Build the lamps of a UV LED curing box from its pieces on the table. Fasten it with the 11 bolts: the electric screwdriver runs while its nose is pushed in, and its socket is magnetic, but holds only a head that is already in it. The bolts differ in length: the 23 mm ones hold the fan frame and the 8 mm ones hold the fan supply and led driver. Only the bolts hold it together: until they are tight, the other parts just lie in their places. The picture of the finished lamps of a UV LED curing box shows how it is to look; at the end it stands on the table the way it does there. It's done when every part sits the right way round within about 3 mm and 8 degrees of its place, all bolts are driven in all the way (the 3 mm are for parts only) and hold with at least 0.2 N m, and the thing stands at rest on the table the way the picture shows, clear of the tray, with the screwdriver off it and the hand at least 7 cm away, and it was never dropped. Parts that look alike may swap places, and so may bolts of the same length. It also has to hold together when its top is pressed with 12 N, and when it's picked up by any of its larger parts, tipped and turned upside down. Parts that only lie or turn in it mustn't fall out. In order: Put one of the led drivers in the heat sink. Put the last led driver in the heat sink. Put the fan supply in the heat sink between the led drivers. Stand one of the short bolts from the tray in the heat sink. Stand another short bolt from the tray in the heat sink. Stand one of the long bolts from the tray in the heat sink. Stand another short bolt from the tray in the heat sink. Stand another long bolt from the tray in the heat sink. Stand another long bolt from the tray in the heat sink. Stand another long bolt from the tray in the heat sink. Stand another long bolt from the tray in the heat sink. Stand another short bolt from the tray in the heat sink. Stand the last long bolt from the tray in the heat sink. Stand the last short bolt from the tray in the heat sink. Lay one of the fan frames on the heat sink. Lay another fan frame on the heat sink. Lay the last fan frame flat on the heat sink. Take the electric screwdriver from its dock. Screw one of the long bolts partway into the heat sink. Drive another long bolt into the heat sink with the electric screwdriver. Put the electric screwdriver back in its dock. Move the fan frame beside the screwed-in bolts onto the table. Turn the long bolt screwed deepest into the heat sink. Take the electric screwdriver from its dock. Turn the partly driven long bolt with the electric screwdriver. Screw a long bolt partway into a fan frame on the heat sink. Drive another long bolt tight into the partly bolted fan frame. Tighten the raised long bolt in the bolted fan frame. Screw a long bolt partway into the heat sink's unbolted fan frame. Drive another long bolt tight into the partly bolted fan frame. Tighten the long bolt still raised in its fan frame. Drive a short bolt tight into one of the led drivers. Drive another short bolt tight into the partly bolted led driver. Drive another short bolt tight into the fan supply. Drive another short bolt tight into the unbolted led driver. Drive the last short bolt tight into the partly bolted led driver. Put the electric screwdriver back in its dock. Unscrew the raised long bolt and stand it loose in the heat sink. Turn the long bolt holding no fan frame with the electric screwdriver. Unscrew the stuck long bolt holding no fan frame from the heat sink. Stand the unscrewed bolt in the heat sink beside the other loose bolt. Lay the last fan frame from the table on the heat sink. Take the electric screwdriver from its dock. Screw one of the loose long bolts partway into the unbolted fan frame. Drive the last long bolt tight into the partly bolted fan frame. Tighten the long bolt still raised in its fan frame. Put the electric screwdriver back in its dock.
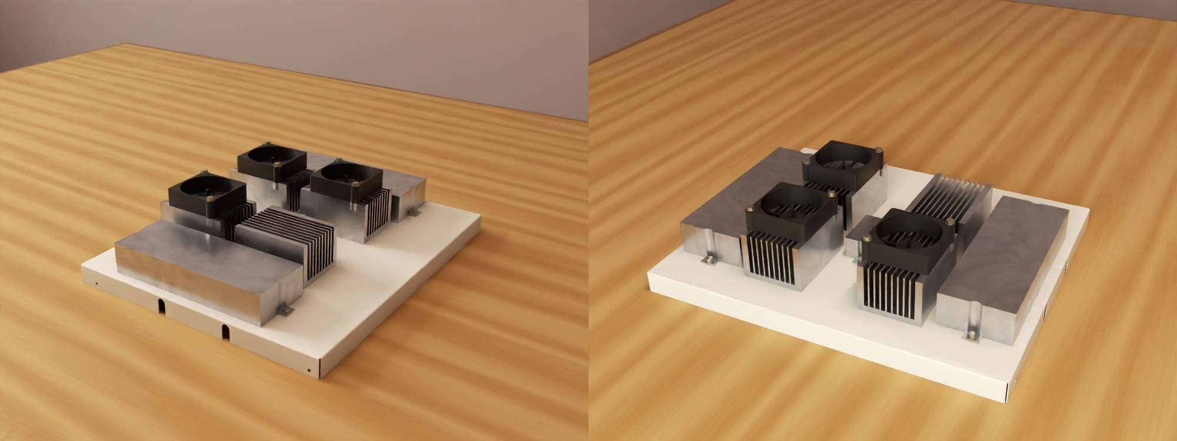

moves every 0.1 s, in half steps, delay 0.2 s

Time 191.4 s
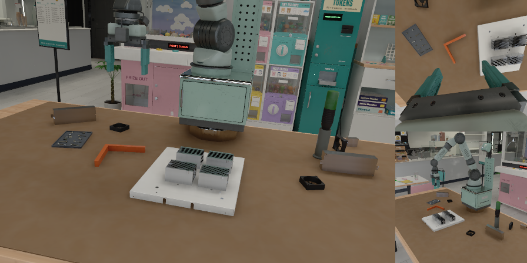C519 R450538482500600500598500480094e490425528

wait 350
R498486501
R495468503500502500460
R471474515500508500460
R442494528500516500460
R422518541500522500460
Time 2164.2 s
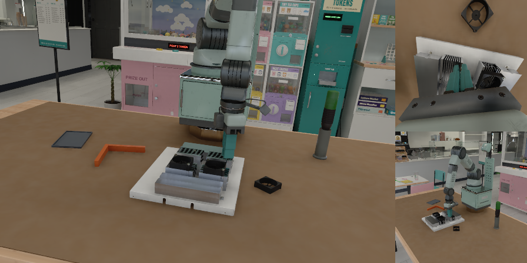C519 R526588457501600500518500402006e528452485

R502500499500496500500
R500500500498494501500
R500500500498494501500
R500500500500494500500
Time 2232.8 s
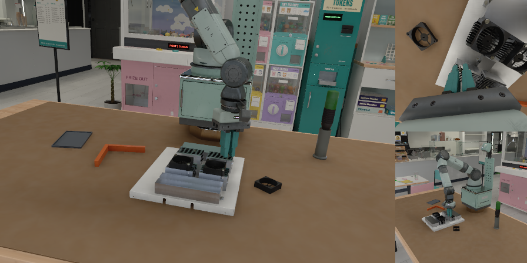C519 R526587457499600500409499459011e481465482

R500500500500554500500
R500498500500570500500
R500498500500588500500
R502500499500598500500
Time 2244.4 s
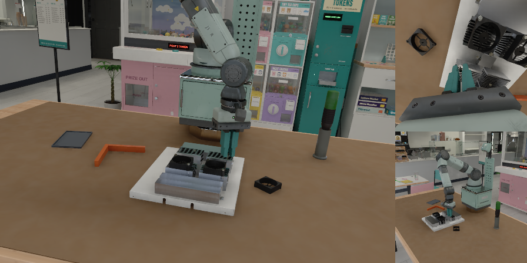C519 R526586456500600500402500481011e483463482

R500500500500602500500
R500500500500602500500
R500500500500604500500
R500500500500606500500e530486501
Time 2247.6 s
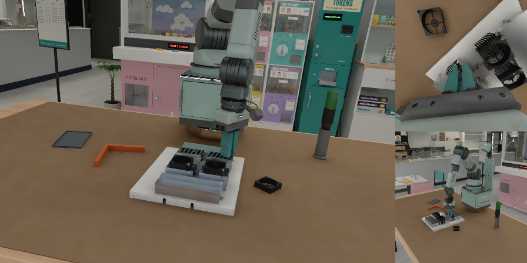C519 R526586457500600500422500437011e536452487

R500500500500538500500
hold
hold
hold
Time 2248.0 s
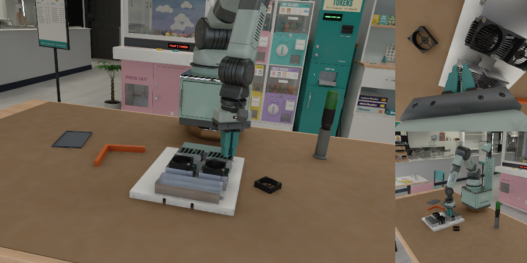C519 R526586456501600500405501468011e539453487

hold
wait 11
R500500500500500500489
hold
hold
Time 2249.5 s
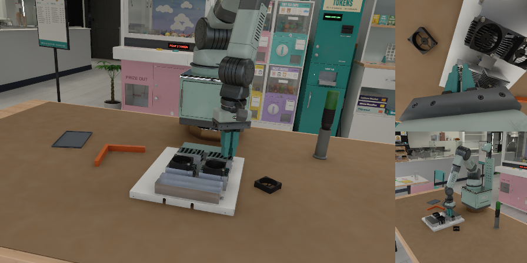C519 R526586456501600500405500468011e539453487

hold
R500500500500496500500
R500500500500482500500
R500500500500466500500
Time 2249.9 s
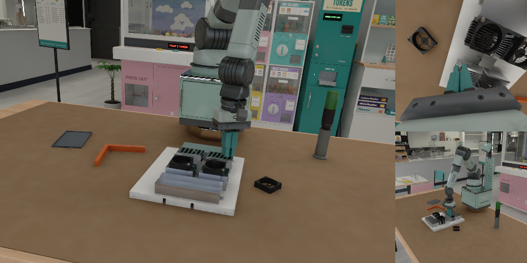C519 R526586456501600500406500467006e539453487

R500500500500450500500
R500500500500432500500
R500500500500414500500
R500500500500402500500
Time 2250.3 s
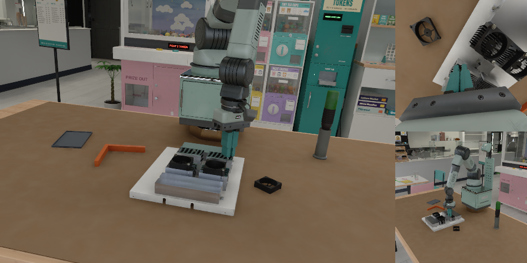C519 R526586456500600500422500437006e536452487

R500500500500398500500
R500500500500398500500
R499500498500398500500
R499500498500398500500
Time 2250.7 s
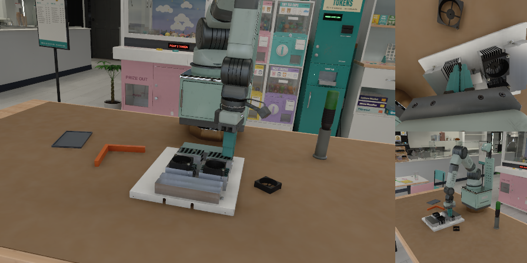C519 R526586457500600500483500401006e530451486

R497500499500396500500
R498500501500396500500
R497500499500398500500
R499500498500398500500
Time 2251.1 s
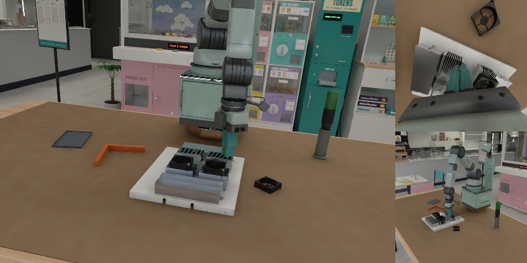C519 R526586457500600500555500416006e524451485

R500500500500398500500e466502496
R500500500500396500500
R498500501500398500500
R500500500500398500500
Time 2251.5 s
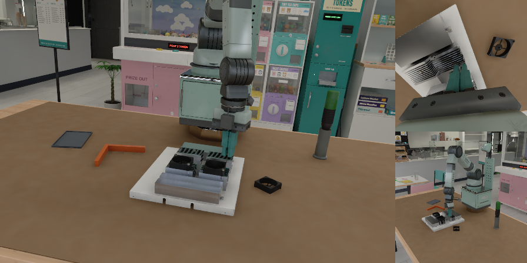C519 R526586457500600500597500474006e517451484

R498500501500396500500
R497500499500396500500
R498500501500396500500
R498500501500398500500
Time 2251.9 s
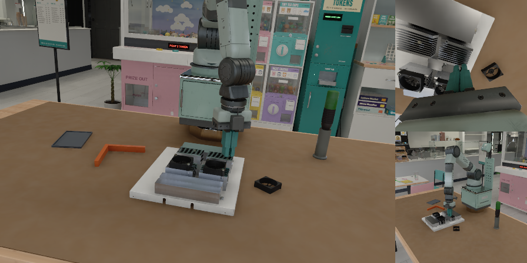C519 R526586457501600500589499546006e510452484

R498502501501398502500
R498502501501396502500
R498502501500398500500
R497502499500396500500
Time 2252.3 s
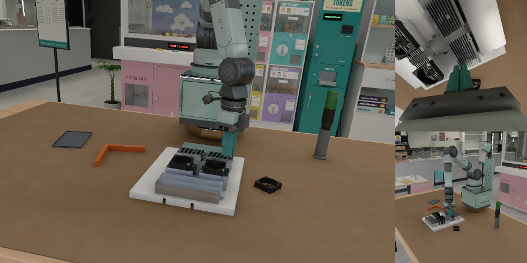C519 R526586456500600501535500594006e503454483

R497502499500398500500e456518496
R497502499498400501500
R497502499498398501500
R497502499499398503500
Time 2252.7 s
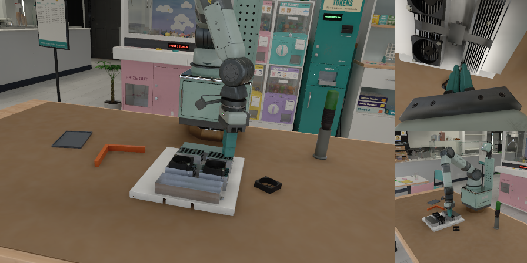C519 R526586456500600500462500593006e494457482

R497502499501398502500
R497502499500398500500e460522498
R497502499500396500500
R498502501500402500500
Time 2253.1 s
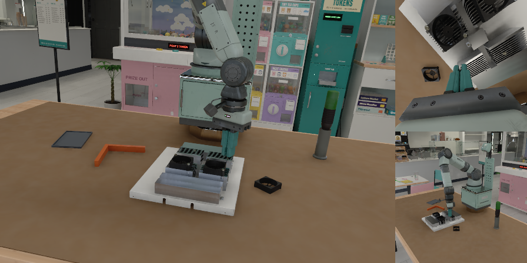C519 R526586456500600500410500543006e487461482

R498502501500414500500
R498502501500428500500
R498502501501434502500
R498502501501448502500
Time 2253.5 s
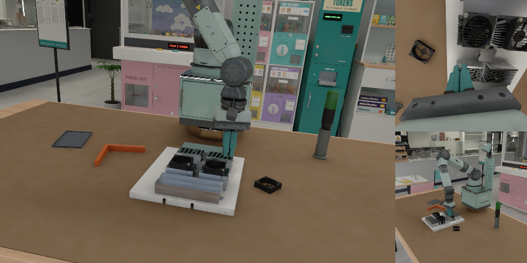C519 R526586456500600500402500482006e482464482

R498502501500472500500
hold
hold
hold
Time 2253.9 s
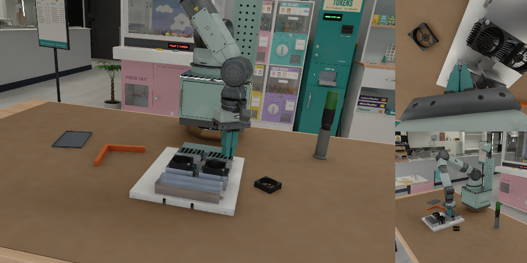C519 R526586456500600500409500458006e480465482

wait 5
R498502501501502502514
R498502501501502502505
hold
hold
R500500500500506500500
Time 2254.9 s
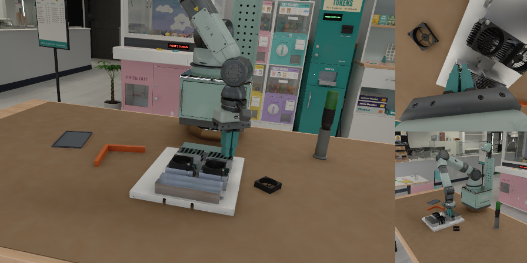C519 R526586456500600500409500459020e480465482

R500500500500520500500
R500500500500536500500e504496499
R500500500500554500500
R500498500500570500500
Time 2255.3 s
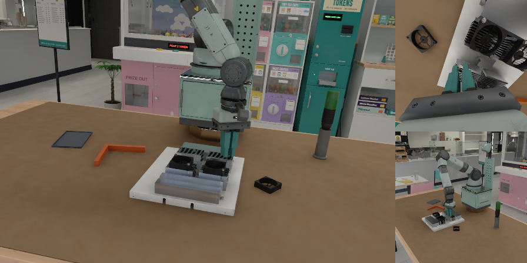C519 R526586456499600500404500471011e481464482

R503498501500588500500
R501500502500598500500
R501500502500604500500e527484501
R500500500500602500500
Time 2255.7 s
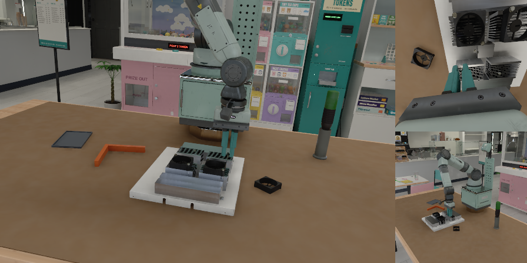C519 R526586457500600500404500530011e486461482

R500500500500604500500
R500500500500604500500
R500500500500604500500
R500500500500604500500
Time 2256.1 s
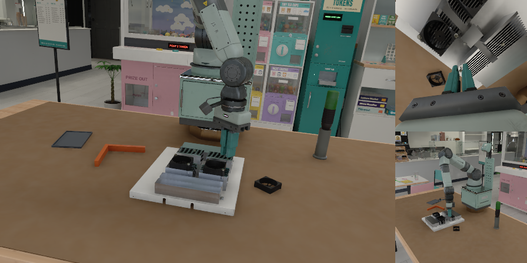C519 R526586457500600500449500586011e493458482

R500500500500602500500
R500500500500604500500
R500500500500604500500
R500500500500602500500
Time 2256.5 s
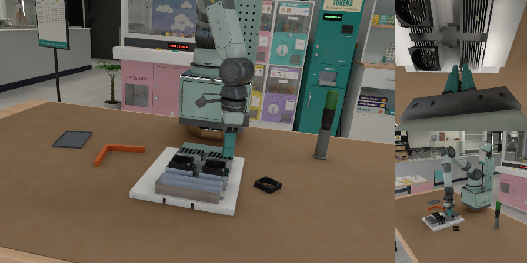C519 R526586457500600500521500598011e501454483

R500500500500602500500
R500498500502604499500
R500500500502604499500
R498500501500604500500
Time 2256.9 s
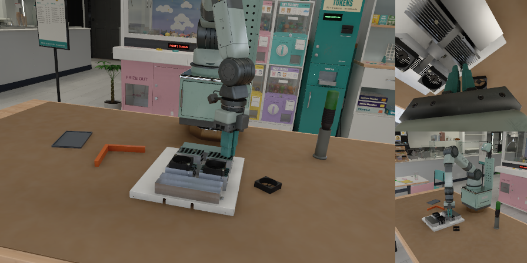C519 R526586457500600500581500559011e509452483

R500500500500602500500
R500500500500602500500
R499500498500602500500
R498500501500600500500
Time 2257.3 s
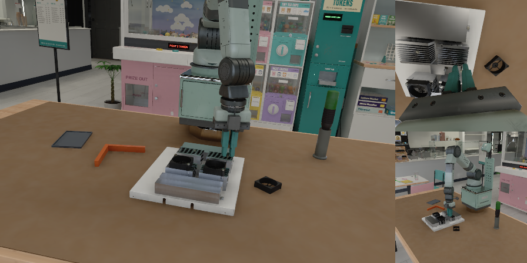C519 R526586457500600500599500487011e516451484

R500500500500602500500
R500500500500604500500
R500500500500602500500e520500501
R500500500500600500500
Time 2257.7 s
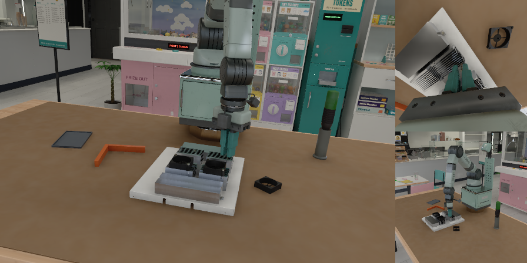C519 R526586457500600500565500424011e522451485

R500500500500602500500
R502500499500602500500
R500500500500602500500
R500500500500600500500
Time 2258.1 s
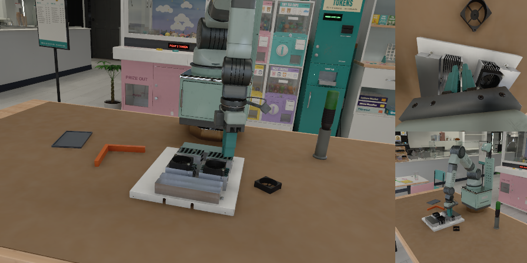C519 R526586456500600500497500400011e527451485

R501500502500602500500
R500500500500598500500
R500500500500582500500
R500500500500570500500
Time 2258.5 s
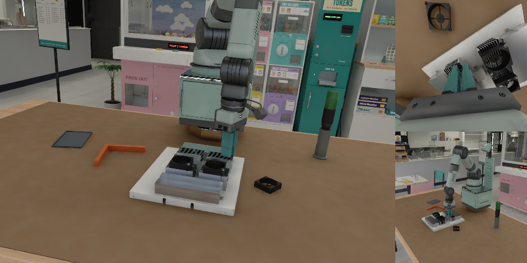C519 R526586457500600500431500427011e534452486

R500500500500562500500
R500500500500548500500
R500500500500526500500
hold
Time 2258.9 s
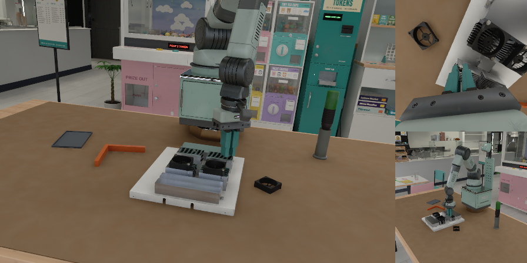C519 R526586457500600500407500464011e539453487

hold
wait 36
R500502500
R500502500500500500489
hold
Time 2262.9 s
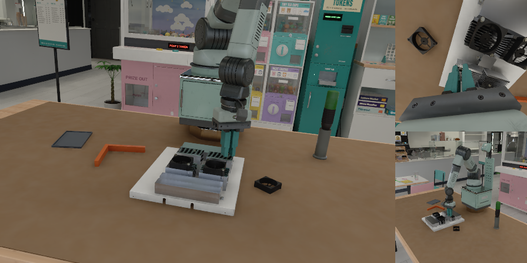C519 R526586457500600500405500468011e539453487

hold
hold
hold
R499500498500490500500
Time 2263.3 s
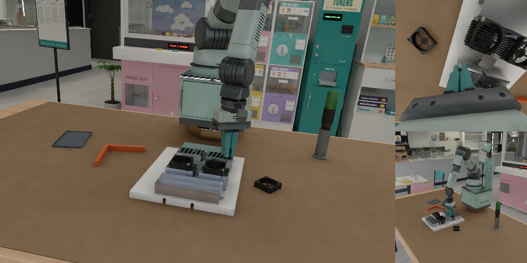C519 R526587457500600500405500468006e539453487

R499500498500476500500
R500500500500458500500
R500500500500440500500
R500500500500422500500
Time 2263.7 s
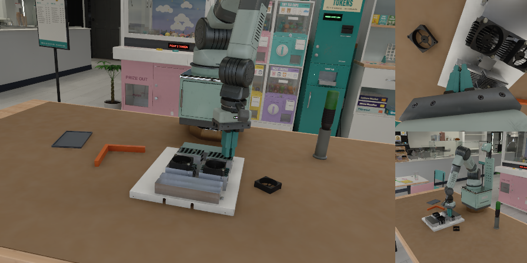C519 R526587457500600500410500457006e537453487

R500500500500408500500
R500500500500398500500
R500500500500398500500
R500500500500396500500
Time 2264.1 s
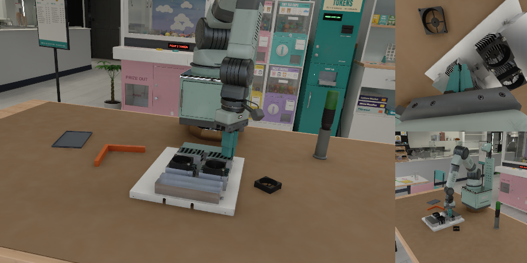C519 R526586456500600500448500415006e532452486

R500500500500398500500e461498495
R500500500500396500500
R499498498502398499500
R499498498500398500500
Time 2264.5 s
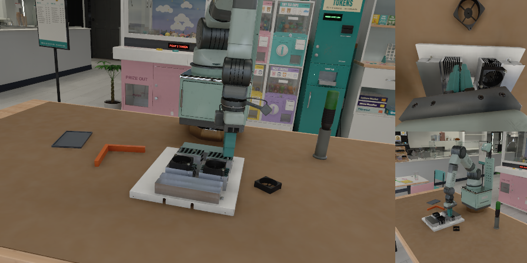C519 R526586456500600500520500402006e525451485

R500500500500396500500
R500500500500396500500
R499500498500396500500
R497500499500398500500
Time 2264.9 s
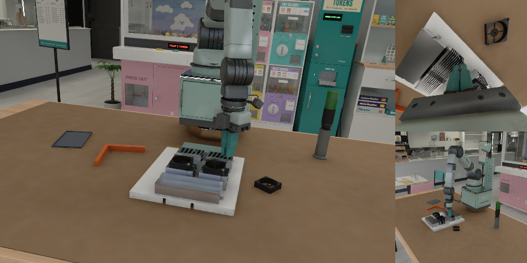C519 R526586456500600500581500441006e518451484

R498500501500398500500
R498500501498398501500
R498500501498398501500
R498500501500396500500
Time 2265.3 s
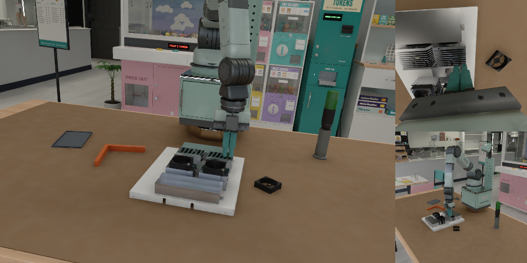C519 R526586456500600500599499511006e513452484

R498500501501398502500
R498500501501398502500
R498500501501396502500
R498500501500398500500
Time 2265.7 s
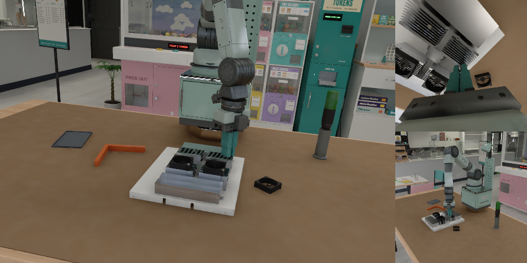C519 R526586456500600500566500575006e506453483

R498500501500398500500
R498500501500398500500
R498500501501400502500e454518497
R498500501501398502500
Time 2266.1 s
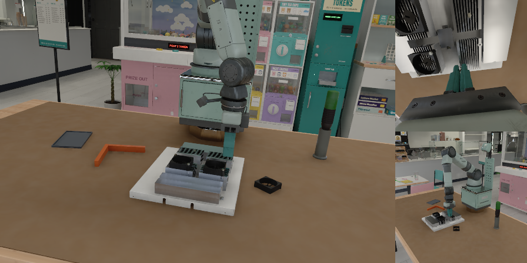C519 R526586456500600500498500600006e497456483

R498500501500396500500
R497500499500398500500
R497500499500396500500
R497500499500398500500
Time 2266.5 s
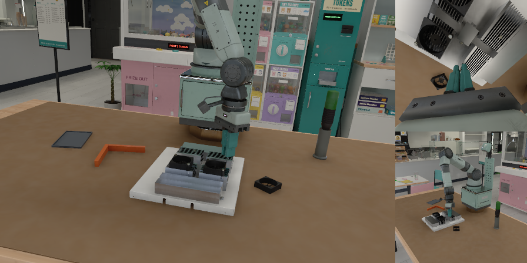C519 R526586457500600500431500573006e489460482

R497500499500398500500
R498500501498408501500
R500500500498422501500
R500500500501432502500e480516499
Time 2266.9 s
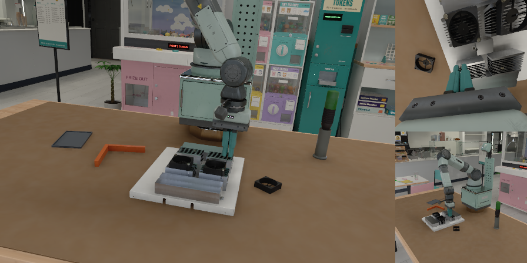C519 R526586457500600500400500508006e483463482

R498502501501438502500
R498502501500458500500
hold
hold
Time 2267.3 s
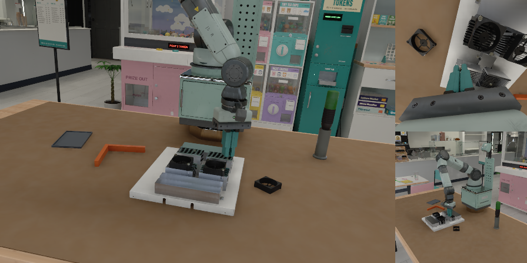C519 R526586457499600500408499462006e480465482

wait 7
R498502501500502500514
R498502501500502500505
hold
R500500500
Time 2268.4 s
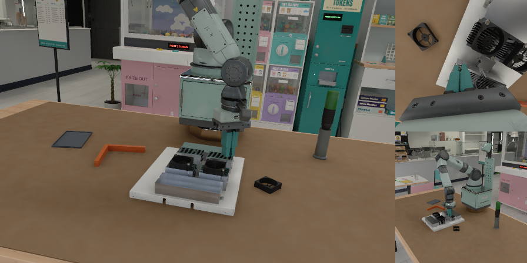C519 R526586457500600499409499459011e480465482

R502500499500508500500
R500500500500520500500
R501500502500538500500
R501500502502554499500
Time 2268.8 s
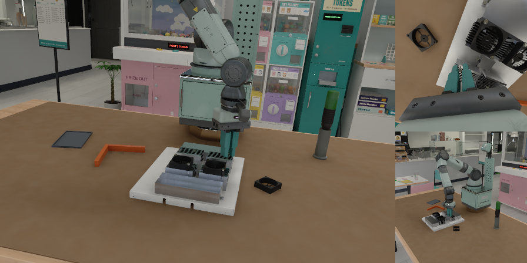C519 R526587456500600499406499465011e480465482

R501500502502574499500
R500500500500590500500
R500500500501598502500e526484499
R500500500500602500500
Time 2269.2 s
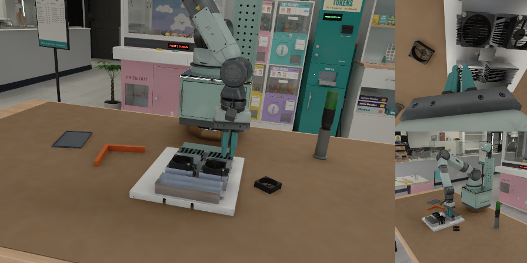C519 R526587457500600500401500514011e484462482

R500498500500602500500
R500498500500604500500
R499500498500602500500
R499500498500604500500
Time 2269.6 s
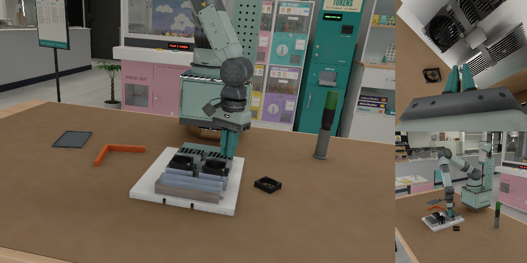C519 R526586457500600500435500576011e490459482

R500500500500602500500
R500500500500602500500e533488502
R498500501500604500500
R498500501500604500500
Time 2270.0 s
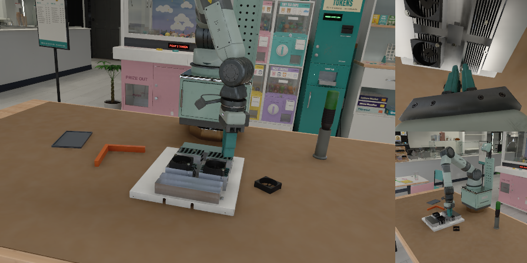C519 R526586456500600500504500600011e498455483

R501500502500604500500
R500500500502602499500
R500500500502602499500
R500500500500602500500
